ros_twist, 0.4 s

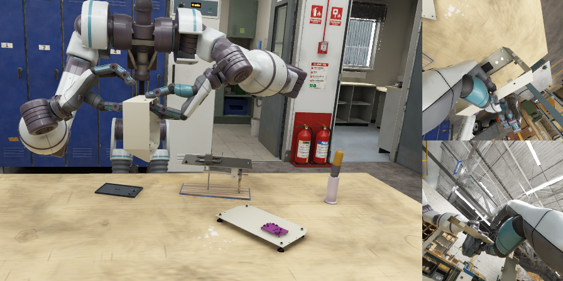R 658 -53 394, 27 95 -14, -6 16 98, 47, tips 21 24 153, 30 91 155, 6 92 154. L 677 19 381, -16 -99 3, -7 5 100, 0, tips 22 -49 153, 31 -64 155, 6 -65 154. Base. Camera 1734 -21 532, -95 19 -24, 18 98 6

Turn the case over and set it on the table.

right_twist: {linear: {x: -0.012, y: -0.072, z: 0.014}, angular: {x: 0.00, y: 0.00, z: 0.00}}
right_gripper: {position: 0.046}
right_thumb: {thumb_x: 0.000, thumb_y: 0.000, thumb_z: 0.000}
right_index: {index_x: 0.000, index_y: 0.000, index_z: 0.000}
right_middle: {middle_x: 0.000, middle_y: 0.000, middle_z: 0.000}
left_twist: {linear: {x: 0.000, y: 0.000, z: 0.000}, angular: {x: 0.00, y: 0.00, z: 0.00}}
left_gripper: {position: 0.000}
left_thumb: {thumb_x: 0.000, thumb_y: 0.000, thumb_z: 0.000}
left_index: {index_x: 0.000, index_y: 0.000, index_z: 0.000}
left_middle: {middle_x: 0.000, middle_y: 0.000, middle_z: 0.000}
cmd_vel: {linear: {x: 0.000, y: 0.000}, angular: {z: 0.000}}
